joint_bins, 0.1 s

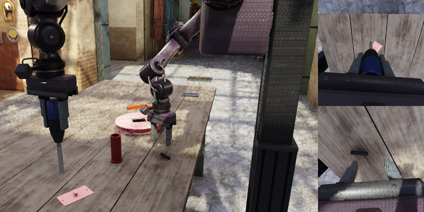R joints 51 30 -100 103 -67 -39 -86, 286 -79 820, 0 -1 -100, 90 -45 0, 62. L joints 100 66 -111 104 -77 1 33, 447 342 1028, 0 0 -100, 100 -8 0, 37. Torso joints 860. Base. Camera 39 896 1273, 24 -92 -30, -97 -26 1

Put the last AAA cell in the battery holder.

125 125 128 126 127 126 137 143 128 128 128 128 128 128 128 0 128 128 128 128
